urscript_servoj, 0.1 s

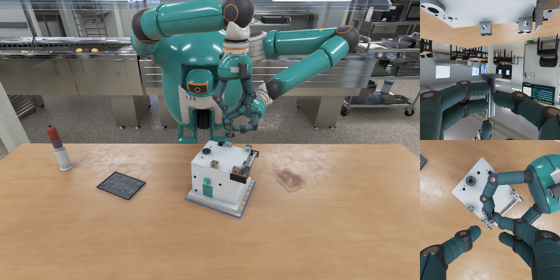R joints 125 16 -78 49 -70 98 127, 507 102 337, -3 2 -100, -40 91 3, 24, tips 0 -21 146, 12 20 147, -12 20 147. L joints 99 81 -105 136 154 36 -152, 500 98 269, 74 -63 -24, 65 76 1, 4, tips 0 13 129, 12 -8 131, -12 -10 131. Torso joints 460. Base. Camera 1094 40 607, -84 0 -54, 0 100 0
servoj([2.1759, 0.2802, -1.3616, 0.8481, -1.2176, 1.7043, 2.2107]) # right
rq_move(207) # right
set_thumb([0.000, -0.021, 0.146]) # right
set_index([0.012, 0.020, 0.147]) # right
set_middle([-0.012, 0.020, 0.147]) # right
servoj([1.7320, 1.4071, -1.8247, 2.3653, 2.6953, 0.6328, -2.6596]) # left
rq_move(246) # left
set_thumb([0.000, 0.013, 0.129]) # left
set_index([0.012, -0.008, 0.131]) # left
set_middle([-0.012, -0.010, 0.131]) # left
set_torso([0.460])
set_base([0.000, 0.000, 0.0000])

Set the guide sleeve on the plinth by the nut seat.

servoj([2.1752, 0.2810, -1.3618, 0.8508, -1.2181, 1.7024, 2.2122]) # right
rq_move(208) # right
set_thumb([0.000, -0.020, 0.145]) # right
set_index([0.012, 0.019, 0.147]) # right
set_middle([-0.012, 0.020, 0.146]) # right
servoj([1.7321, 1.4077, -1.8240, 2.3660, 2.6947, 0.6318, -2.6592]) # left
rq_move(255) # left
set_thumb([0.000, 0.009, 0.127]) # left
set_index([0.012, -0.007, 0.130]) # left
set_middle([-0.012, -0.005, 0.128]) # left
